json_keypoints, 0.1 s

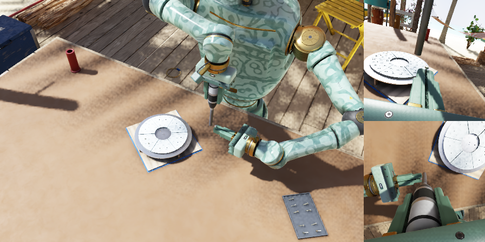R 487 59 279, 0 0 -100, 1 -100 0, 33. L 471 81 119, -8 -99 -7, -100 8 0, 2. Base. Camera 1157 340 976, -57 -34 -75, -51 86 0
{"right": {"points": [486.6, 58.3, 399.4, 486.5, 85.0, 279.5, 486.8, 32.4, 279.3]}, "left": {"points": [480.4, 200.7, 127.0, 460.5, 82.2, 118.9, 482.2, 80.5, 118.8]}, "base": [0.0, 0.0, 0.000]}

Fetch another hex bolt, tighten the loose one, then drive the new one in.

{"right": {"points": [483.8, 64.2, 399.8, 483.6, 86.2, 279.9, 483.9, 43.6, 279.7]}, "left": {"points": [479.5, 193.2, 126.6, 459.2, 74.7, 118.3, 482.1, 73.0, 118.3]}}
